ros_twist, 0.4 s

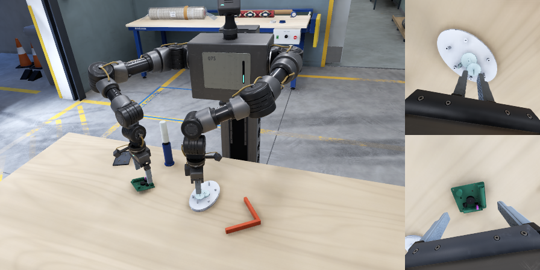R 504 -276 62, 0 0 -100, -58 -82 0, 110. L 532 -14 61, -1 -2 -100, 93 36 -1, 22. Base. Camera 1369 365 865, -79 -32 -52, -33 94 -7

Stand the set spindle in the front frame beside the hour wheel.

right_twist: {linear: {x: 0.000, y: 0.000, z: 0.000}, angular: {x: 0.00, y: 0.00, z: 0.00}}
right_gripper: {position: 0.110}
left_twist: {linear: {x: 0.000, y: 0.004, z: -0.026}, angular: {x: 0.03, y: -0.01, z: 0.03}}
left_gripper: {position: 0.022}
cmd_vel: {linear: {x: 0.000, y: 0.000}, angular: {z: 0.000}}
